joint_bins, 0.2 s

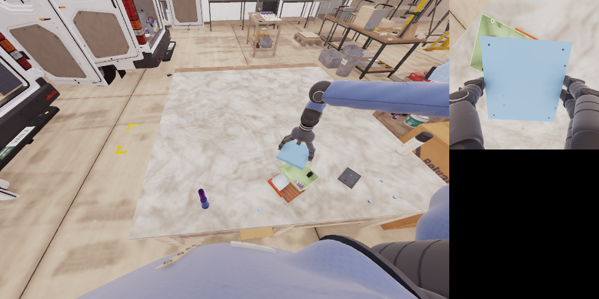R joints 94 62 -111 112 -78 -5 90, 632 -452 266, -6 -6 -100, 65 75 -8, 144, tips 0 -84 177, 15 82 178, -15 82 178. Torso joints 903. Base. Head -4 51. Camera 132 -15 952, 62 -4 -78, -7 -100 -1

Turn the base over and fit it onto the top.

131 130 117 130 138 125 105 216 128 128 128 128 128 128 128 128 128 138 128 128 128 128 128
